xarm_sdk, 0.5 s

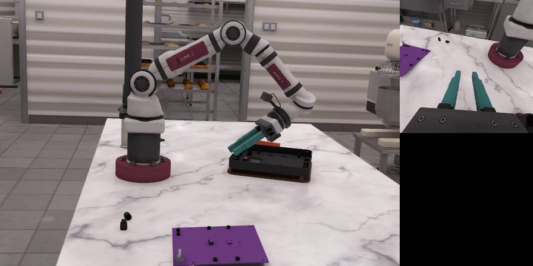R 254 -161 130, -82 -18 -55, -19 98 -3, 27. Camera -8 -1574 498, 11 97 -22, 99 -10 5
arm.set_servo_cartesian([254.1, -161.4, 129.7, -177.0, -56.7, -171.3])
arm.set_gripper_position(292)

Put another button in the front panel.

arm.set_servo_cartesian([203.6, -229.3, 130.1, -177.0, -56.0, -192.5])
